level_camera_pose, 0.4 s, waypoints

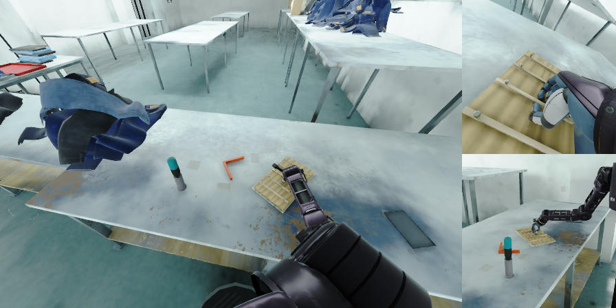R 286 677 503, -15 97 17, 75 0 66, 6, tips 15 26 90, 15 51 91, 5 37 58, -8 35 52, -18 33 47. Base. Head -34 44. Camera 694, 0 70 71, 100 0 0
R571669376485597517575500566006t500500500i500500500m500500500r500500500l500500500 B500500500 E500500

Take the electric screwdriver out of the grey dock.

R571656376485597517575500566004t500502500i500501501m500500504r500499503l500500503
